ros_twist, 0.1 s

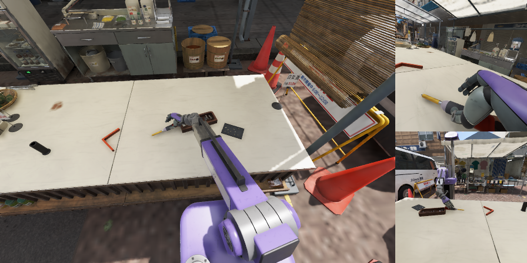R 699 301 832, -3 56 -83, 86 44 27, 40, tips 16 23 121, 21 78 123, 4 78 122, -12 83 120, -28 84 106. Base. Head -5 54. Camera 29 165 1653, 58 -5 -81, -9 -100 0

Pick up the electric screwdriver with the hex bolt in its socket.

twist: {linear: {x: 0.000, y: 0.000, z: 0.000}, angular: {x: 0.00, y: 0.00, z: 0.00}}
gripper: {position: 0.054}
thumb: {thumb_x: 0.000, thumb_y: 0.000, thumb_z: 0.000}
index: {index_x: 0.000, index_y: 0.000, index_z: 0.000}
middle: {middle_x: 0.000, middle_y: 0.000, middle_z: 0.000}
ring: {ring_x: 0.000, ring_y: 0.000, ring_z: 0.000}
little: {little_x: 0.000, little_y: 0.000, little_z: 0.000}
cmd_vel: {linear: {x: 0.000, y: 0.000}, angular: {z: 0.00}}
head: {pan: 0.00, tilt: 0.00}
